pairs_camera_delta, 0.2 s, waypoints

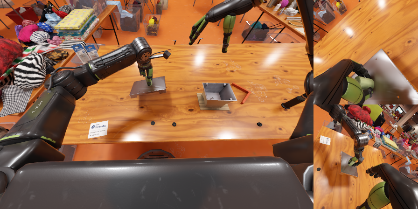R 182 -212 373, 0 52 85, -89 -39 24, 96, tips 15 -12 123, 21 106 124, 4 106 125, -13 107 122, -28 104 102. L -42 -132 611, 2 76 64, 2 64 -76, 22, tips 16 -30 123, 24 -66 125, 7 -67 125, -10 -43 56, -22 -41 51. Base. Head -1 58. Camera 607, 0 -52 -85

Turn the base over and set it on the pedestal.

R: position x=-29 y=+4 z=+10 rotation rx=+0.0 ry=-2.3 rz=-3.6 thumb thumb_x=+0 thumb_y=+0 thumb_z=+0 index index_x=+0 index_y=+0 index_z=+0 middle middle_x=+0 middle_y=+0 middle_z=+0 ring ring_x=+0 ring_y=+0 ring_z=+0 little little_x=+0 little_y=+0 little_z=+0 | L: position x=+4 y=-7 z=-13 rotation rx=-6.6 ry=-3.1 rz=-5.8 grip=-15 thumb thumb_x=+1 thumb_y=-19 thumb_z=-6 index index_x=-1 index_y=+9 index_z=-2 middle middle_x=+0 middle_y=+11 middle_z=-5 ring ring_x=-1 ring_y=+0 ring_z=+0 little little_x=+1 little_y=+1 little_z=+1 | base forward=+0 left=+1 turn_left=+0.0
